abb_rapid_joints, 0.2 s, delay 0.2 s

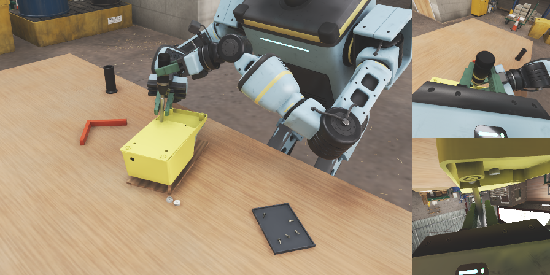R joints 61 48 -35 131 -142 47 20, 539 -134 153, 73 59 -33, -65 76 -8, 18. L joints 100 13 -59 109 -130 56 20, 523 -136 268, 42 -83 -36, -90 -43 -6, 31. Torso joints 333. Base. Camera 1160 668 656, -61 -61 -51, -71 70 0
T_ROB_R: MoveAbsJ [61.3,48.0,-35.1,130.6,-142.2,46.9,19.7], vmax, fine, tool0;
T_ROB_R: g_MoveTo 18.0;
T_ROB_L: MoveAbsJ [99.7,13.3,-58.5,109.5,-130.4,56.1,20.3], vmax, fine, tool0;
T_ROB_L: g_MoveTo 31.5;
Set_torso [333.1];
Set_base [0.0,0.0,0.0];

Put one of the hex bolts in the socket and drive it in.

T_ROB_R: MoveAbsJ [61.4,47.9,-35.1,130.6,-142.2,47.0,19.7], vmax, fine, tool0;
T_ROB_R: g_MoveTo 0.0;
T_ROB_L: MoveAbsJ [99.3,13.4,-58.4,109.5,-130.2,55.7,20.3], vmax, fine, tool0;
T_ROB_L: g_MoveTo 22.5;
Set_base [0.0,0.1,0.0];
